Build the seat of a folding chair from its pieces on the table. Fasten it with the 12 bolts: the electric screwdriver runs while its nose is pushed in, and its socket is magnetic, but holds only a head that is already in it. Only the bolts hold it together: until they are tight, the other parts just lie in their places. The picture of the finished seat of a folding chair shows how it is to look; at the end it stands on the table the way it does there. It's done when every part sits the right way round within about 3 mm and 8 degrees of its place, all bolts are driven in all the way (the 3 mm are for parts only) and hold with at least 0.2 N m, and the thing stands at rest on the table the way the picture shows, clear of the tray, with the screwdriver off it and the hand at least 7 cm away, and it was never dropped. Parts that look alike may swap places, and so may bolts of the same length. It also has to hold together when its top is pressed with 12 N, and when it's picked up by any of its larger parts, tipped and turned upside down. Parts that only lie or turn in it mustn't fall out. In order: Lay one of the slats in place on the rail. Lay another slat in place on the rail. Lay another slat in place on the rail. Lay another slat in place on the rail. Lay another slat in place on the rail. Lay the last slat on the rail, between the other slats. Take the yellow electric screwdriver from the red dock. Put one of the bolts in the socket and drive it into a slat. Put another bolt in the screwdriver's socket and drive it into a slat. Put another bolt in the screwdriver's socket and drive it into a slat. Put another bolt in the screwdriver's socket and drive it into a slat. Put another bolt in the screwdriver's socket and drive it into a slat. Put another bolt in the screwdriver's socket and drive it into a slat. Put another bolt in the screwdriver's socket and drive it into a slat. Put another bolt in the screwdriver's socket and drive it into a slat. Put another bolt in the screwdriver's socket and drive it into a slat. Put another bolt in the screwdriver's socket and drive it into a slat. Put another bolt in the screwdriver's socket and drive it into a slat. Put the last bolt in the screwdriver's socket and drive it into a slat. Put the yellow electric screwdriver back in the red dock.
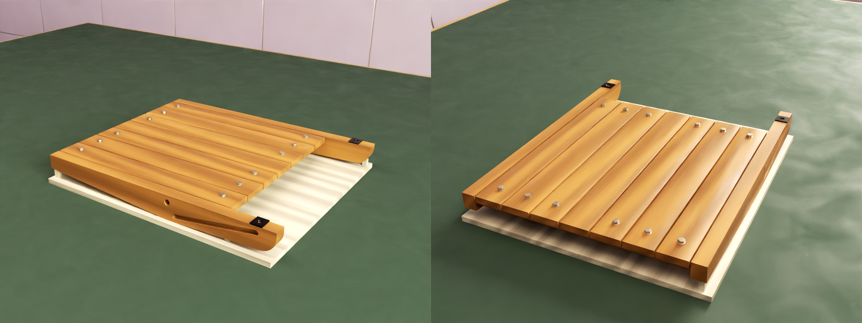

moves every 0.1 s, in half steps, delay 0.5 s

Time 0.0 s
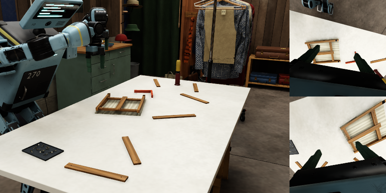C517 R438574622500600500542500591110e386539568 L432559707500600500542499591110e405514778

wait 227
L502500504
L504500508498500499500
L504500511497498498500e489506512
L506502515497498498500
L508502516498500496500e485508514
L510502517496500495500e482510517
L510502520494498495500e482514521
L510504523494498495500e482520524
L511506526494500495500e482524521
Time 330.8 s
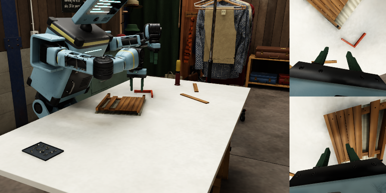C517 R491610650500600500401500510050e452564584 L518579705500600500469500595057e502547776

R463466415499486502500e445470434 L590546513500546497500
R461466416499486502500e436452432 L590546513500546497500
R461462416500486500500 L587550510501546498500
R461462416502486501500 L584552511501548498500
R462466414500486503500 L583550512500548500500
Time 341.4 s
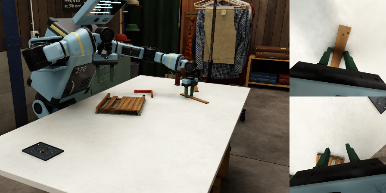C517 R456578573500600500406500466050e391545538 L581639721500600501581500559041e510570748

R516504512515518486500 L490454493499498502500
R522508517524526481500 L474446475491488508500
R527508520531532478500 L455450457486478515500
R530508520535534476500 L441458439483470522500
R529506522537534477500 L433464430480464527500
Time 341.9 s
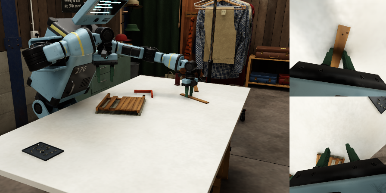C517 R457578573502600502405502468050e391546538 L581637721500600501581500559029e510569749

R525506526539534481500 L425466429480464530500e495500516
R523504530540532483500 L421466431483464532500
R516504532542530484500 L419466427485466534500
R509504534544530485500 L420466423487466535500
R506504539545528486500 L423464425487466535500e498508506
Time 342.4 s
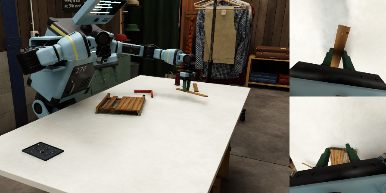C517 R463580578522595523403524497050e382550536 L570625710489599489568516572029e510567755

R502504544547524487500 L424462431488468536500
R499504549547522490500 L425458429489470539500
R495504554549522491500 L427456428492470541500
R490502557550520493500 L425458427493472542500
R487500555550516493505 L424458428493474542500e500512497
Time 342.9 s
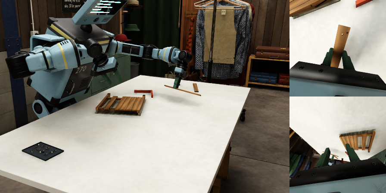C517 R468581587546576547412531536050e370555536 L549615690468589469533542585029e508568758

R489500549546512495500 L422460427493476542500
R491500538538508496496 L425458427495476544500
R494498528527506498500 L427458428497478545500
R495500516516504499500 L429460432498480546500
L430462433498482546500e498518479
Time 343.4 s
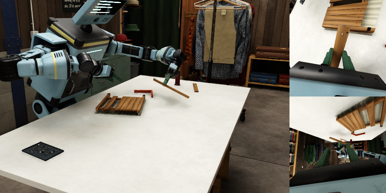C517 R467582601562546564424514564051e360558538 L529604671450571451492553585029e508572757

R499500502501500498500 L432462434500484547500
L433460435500488547500
L433458435500490547500
L431456436503490547500
L432460437503492547500e497524463
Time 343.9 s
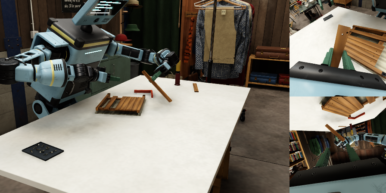C517 R465582609568526569429498571052e358559539 L507592650436543436451541577029e508577753

L440466443502496541500
L450472453501498533500e486540462
L466478469500498523500
L479488484499498514500
L492494494500500507500
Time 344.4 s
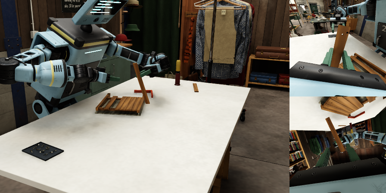C517 R465582609568526569429498570052e358559539 L489581632430513430431513571029e507584744

hold
hold
hold
hold
B498502500
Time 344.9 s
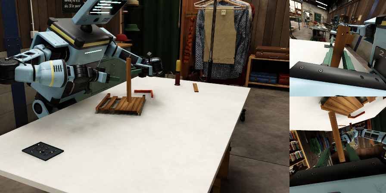C517 R465582609568526569429498570052e358559539 L480576625430500429429499570029e505590738

B490507500
B478515500
B468522500
B464525500
B468523500
R502502497 B477516500
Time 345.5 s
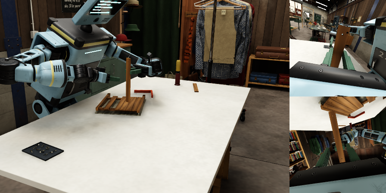C517 R464583610568526569429498570052e357559540 L480576625429500429429498571029e504590739

B490507499
hold
hold
hold
hold
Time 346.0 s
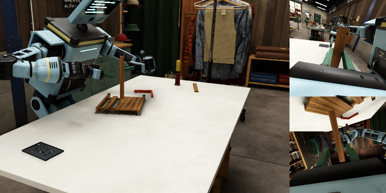C517 R453582629568526569429498570052e347559558 L469576644429500429429499571029e494590757

hold
hold
hold
hold
hold
